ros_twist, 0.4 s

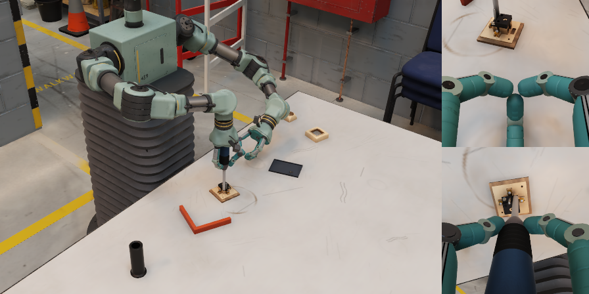R 511 -87 144, 1 3 -100, -82 -57 -2, 24, tips 0 -21 145, 17 9 144, -17 9 144. L 474 89 59, 1 -89 -47, -86 -24 44, 7, tips 0 12 133, 10 -6 133, -10 -6 132. Base. Camera 1404 -1256 1204, -51 65 -56, 78 62 2

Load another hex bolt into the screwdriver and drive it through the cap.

right_twist: {linear: {x: 0.001, y: 0.001, z: 0.021}, angular: {x: 0.00, y: 0.00, z: 0.00}}
right_gripper: {position: 0.009}
right_thumb: {thumb_x: 0.000, thumb_y: 0.000, thumb_z: 0.000}
right_index: {index_x: -0.003, index_y: 0.000, index_z: 0.000}
right_middle: {middle_x: -0.002, middle_y: 0.000, middle_z: 0.002}
left_twist: {linear: {x: 0.001, y: 0.001, z: -0.001}, angular: {x: 0.00, y: 0.00, z: 0.00}}
left_gripper: {position: 0.007}
left_thumb: {thumb_x: 0.000, thumb_y: 0.000, thumb_z: 0.000}
left_index: {index_x: 0.000, index_y: 0.000, index_z: 0.000}
left_middle: {middle_x: 0.000, middle_y: 0.000, middle_z: 0.000}
cmd_vel: {linear: {x: 0.000, y: 0.000}, angular: {z: 0.000}}
